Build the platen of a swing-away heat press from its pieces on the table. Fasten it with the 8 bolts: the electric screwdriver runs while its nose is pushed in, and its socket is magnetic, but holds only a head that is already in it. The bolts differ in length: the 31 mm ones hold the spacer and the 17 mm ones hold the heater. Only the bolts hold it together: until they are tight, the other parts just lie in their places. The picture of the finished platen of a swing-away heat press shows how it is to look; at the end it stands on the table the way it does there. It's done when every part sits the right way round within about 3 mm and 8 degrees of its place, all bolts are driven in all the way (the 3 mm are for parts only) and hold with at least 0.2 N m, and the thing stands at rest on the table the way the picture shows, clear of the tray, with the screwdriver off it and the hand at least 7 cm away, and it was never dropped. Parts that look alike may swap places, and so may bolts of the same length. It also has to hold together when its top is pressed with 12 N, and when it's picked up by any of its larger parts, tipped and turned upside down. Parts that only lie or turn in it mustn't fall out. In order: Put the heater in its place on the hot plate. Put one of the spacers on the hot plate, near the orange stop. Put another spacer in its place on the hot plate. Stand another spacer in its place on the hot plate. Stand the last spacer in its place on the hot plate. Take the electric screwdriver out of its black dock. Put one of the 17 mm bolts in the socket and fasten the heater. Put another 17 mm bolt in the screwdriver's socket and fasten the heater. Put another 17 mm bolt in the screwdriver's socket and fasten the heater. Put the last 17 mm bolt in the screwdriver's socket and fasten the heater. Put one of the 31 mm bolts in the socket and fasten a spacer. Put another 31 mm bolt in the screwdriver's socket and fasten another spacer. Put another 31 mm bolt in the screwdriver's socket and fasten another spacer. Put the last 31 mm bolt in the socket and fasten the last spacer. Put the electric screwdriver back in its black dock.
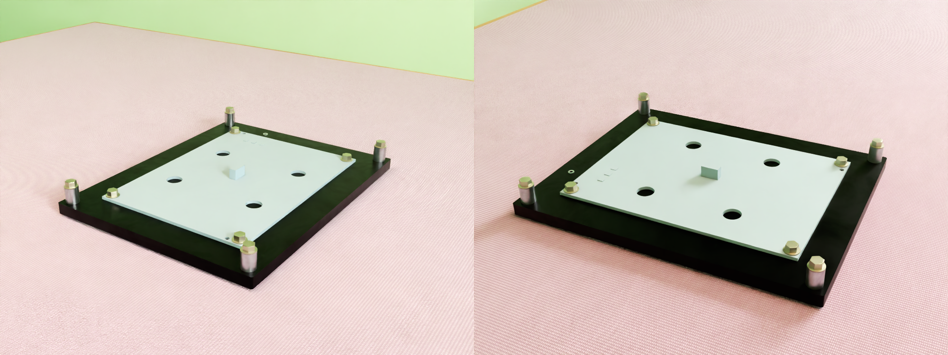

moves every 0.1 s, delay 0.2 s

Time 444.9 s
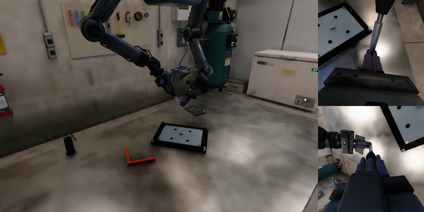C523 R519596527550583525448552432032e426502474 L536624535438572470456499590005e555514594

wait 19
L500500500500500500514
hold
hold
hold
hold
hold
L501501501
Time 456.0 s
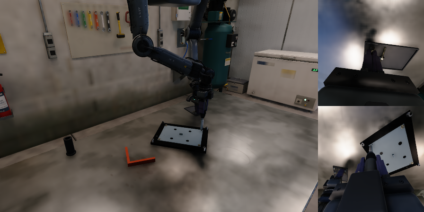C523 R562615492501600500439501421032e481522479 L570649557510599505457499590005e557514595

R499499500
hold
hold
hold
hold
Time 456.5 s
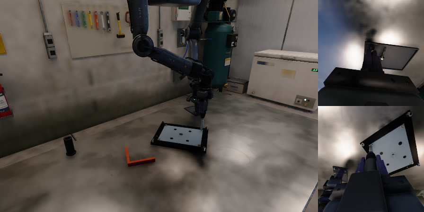C523 R562615492501600500439500421032e481522479 L570649557510599505457499590005e557514595

R500500500 L500495500
R500502500 L500486500
R500503501 L499477500500500501500
R500503501 L496470498499500502500e498485526
R499503500 L487469494496500507500
R499503500 L476473487493499515500
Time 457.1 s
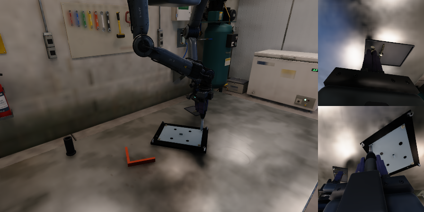C523 R562616492501600500439500421032e481522479 L570644557509599505457499590005e556512601

R499503500 L468479482490499522500
R499503500 L465484481488500525500
L465488482487500527500e498505491
R499503500 L467491483487500528500
R499504500 L469494484487500527500
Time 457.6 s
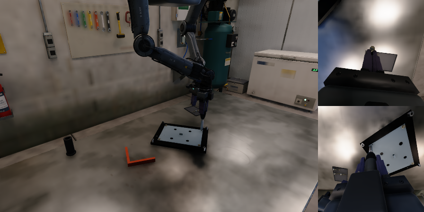C523 R563616492500600500439500421032e482521479 L557629550480597491457500590005e551505609

L468498484489499524500
L471503485492499518500
L478508488495500510500
R499504500 L486509493
L494505497
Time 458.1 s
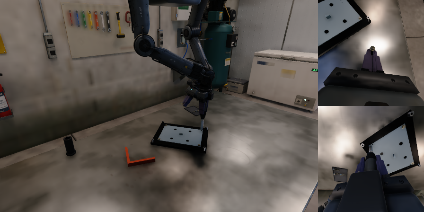C523 R563617492500600500439500421032e482521479 L540627541441576471456500590005e556513597

hold
R499504500
hold
hold
R499504500
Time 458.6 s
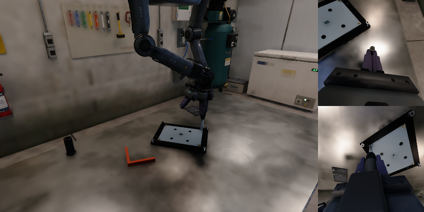C523 R563617492500600500439500421032e483521479 L536630539439573470456500590005e558515593

hold
hold
hold
R499504500
hold
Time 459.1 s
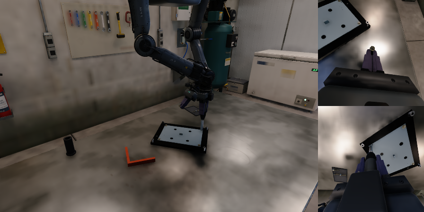C523 R563617492500600500439500421032e483521479 L536630539439573470456500590005e558515593

R499504500
hold
R499504500
hold
R499504501
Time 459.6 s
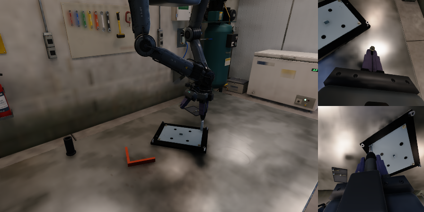C523 R563618492500600500439500421032e483521479 L536630539439573470456500590005e558515593

R498504500
R498504500
hold
R499505501
hold
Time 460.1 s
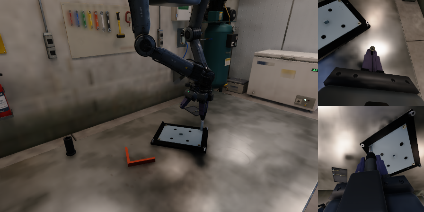C523 R563618492500600500439500421032e483521479 L536630539439573470456500590005e558515593

hold
R498504500
R498505500
hold
hold
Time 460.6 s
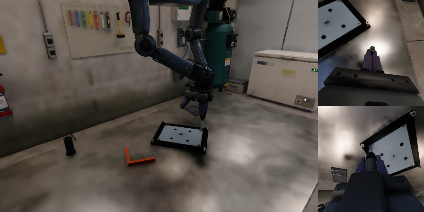C523 R563618492500600500440500420032e483521479 L536630539439573470456500590005e558515593

hold
hold
hold
hold
hold
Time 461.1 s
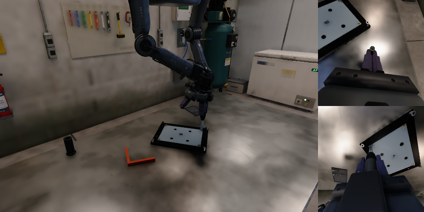C523 R563618492500600500439500421032e483521479 L536630539439573470456500590005e558515593

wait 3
R498503501
R498496501
R499487501
R499479500
R499471501
R496468503501500499500
R490470507502500497500
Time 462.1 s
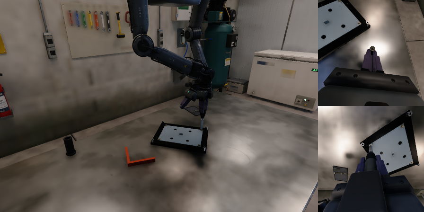C523 R562613493500600500439500421032e480521479 L536630539439573470456500590005e557515593

R480479514504500493500e464497498 L499500500
R471488522505500490500
R463492528506501488500
R460493531508501486500
R459493532508501486500
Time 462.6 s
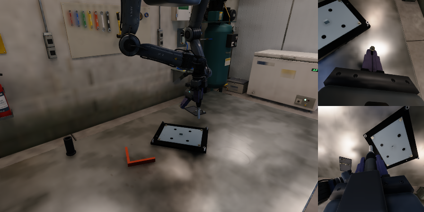C523 R554600499510599505440510421032e463520478 L536630539439573470456500590005e557515594

R459493533507502486500
R459494533508503486500
R460494531508502487500
R465495527506502488500
R473497523505502490500
